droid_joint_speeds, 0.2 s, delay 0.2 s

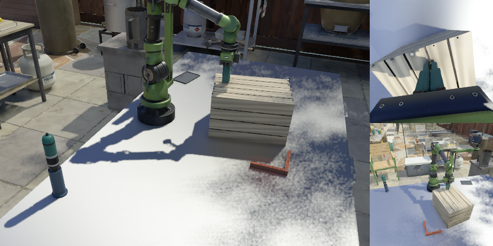R joints 18 -6 29 119 -19 77 -15, 287 69 208, 1 0 -100, -6 100 0, 6. Camera 542 -1176 745, -28 81 -51, 94 34 3

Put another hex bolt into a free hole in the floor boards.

[-0.01, -0.04, 0.00, -0.01, 0.00, 0.06, -0.02, 1.00]
